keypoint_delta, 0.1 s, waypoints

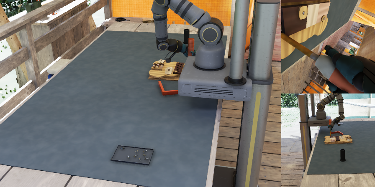R 281 694 1753, 84 38 -39, 38 9 92, 0, tips 58 79 65, 17 26 69, 4 21 57. Base. Camera 831, -2 46 89, 100 4 0

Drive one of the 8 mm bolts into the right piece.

R499500499500501500500501500t497501502i500499493m501504494 B500500500
